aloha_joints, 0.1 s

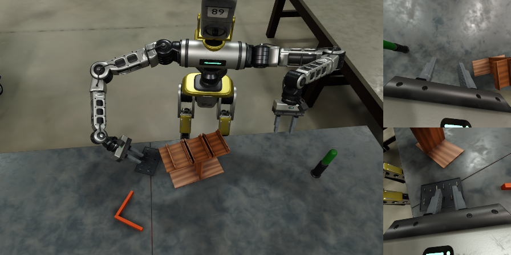R joints 69 70 -100 77 -30 61 -104, 431 -317 829, 9 78 -62, 99 -16 -5, 26. L joints 134 74 -116 127 -91 81 52, 408 290 1063, 42 0 -91, 0 -100 0, 50. Torso joints 397. Base. Camera 1067 -77 1880, -62 0 -78, -4 100 3
[2.337, 1.292, -2.020, 2.220, -1.580, 1.410, 0.910, 0.45, 1.209, 1.217, -1.749, 1.346, -0.523, 1.059, -1.812, 0.23, 0.397, 0.000, 0.000, 0.000]

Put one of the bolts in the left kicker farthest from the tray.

[2.337, 1.292, -2.019, 2.223, -1.580, 1.413, 0.910, 0.45, 1.114, 1.140, -1.718, 1.202, -0.444, 1.126, -2.007, 0.23, 0.397, 0.000, 0.000, 0.000]
